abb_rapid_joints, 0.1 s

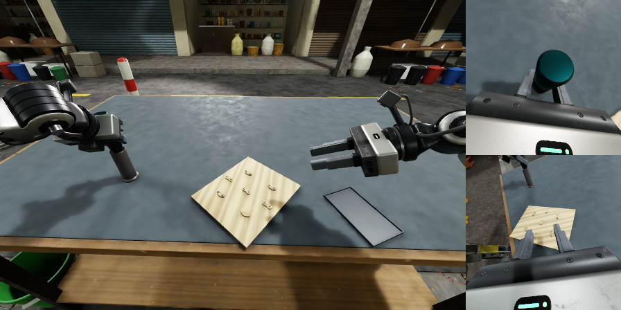R joints 45 66 -37 111 -60 57 -47, 440 -166 148, 23 86 -46, 97 -26 0, 41. L joints 82 73 -75 119 -128 75 -116, 512 343 132, 68 17 -71, 25 -97 1, 34. Torso joints 260. Base. Camera 126 4 387, 80 4 -61, 5 -100 0
T_ROB_R: MoveAbsJ [44.8,66.1,-37.0,111.2,-59.8,57.3,-47.0], vmax, fine, tool0;
T_ROB_R: g_MoveTo 40.5;
T_ROB_L: MoveAbsJ [81.6,72.5,-75.3,119.1,-128.4,75.1,-116.1], vmax, fine, tool0;
T_ROB_L: g_MoveTo 34.4;
Set_torso [260.1];
Set_base [0.0,0.0,0.0];

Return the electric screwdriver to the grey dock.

T_ROB_L: MoveAbsJ [81.7,72.5,-75.1,119.1,-128.4,75.3,-116.1], vmax, fine, tool0;
T_ROB_L: g_MoveTo 0.0;
Set_base [-0.1,0.0,0.0];
